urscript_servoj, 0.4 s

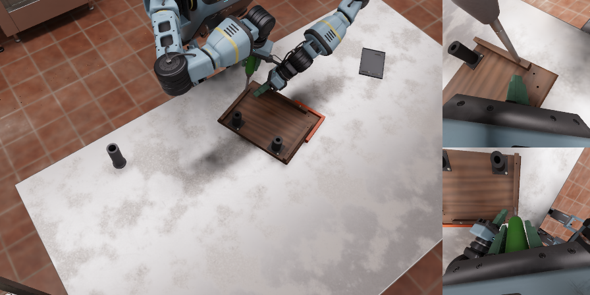R joints 124 33 -82 126 -77 97 -28, 352 -105 949, -8 -2 -100, -83 -55 8, 36. L joints 117 20 -114 105 -63 29 -87, 377 -76 791, -26 -66 -70, -60 68 -42, 0. Torso joints 362. Base. Camera 1006 -717 1961, -39 29 -88, 59 81 1
servoj([2.1702, 0.5675, -1.4349, 2.2045, -1.3399, 1.6859, -0.4944]) # right
rq_move(172) # right
servoj([2.0426, 0.3504, -1.9913, 1.8282, -1.1004, 0.4985, -1.5134]) # left
rq_move(255) # left
set_torso([0.362])
set_base([0.000, 0.000, 0.0000])

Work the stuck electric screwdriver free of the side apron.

servoj([2.1712, 0.5648, -1.4367, 2.1875, -1.3335, 1.6971, -0.4997]) # right
rq_move(200) # right
servoj([2.0153, 0.3194, -2.0168, 1.7856, -1.1142, 0.5000, -1.5151]) # left
set_torso([0.361])
set_base([0.000, 0.000, -0.0001])
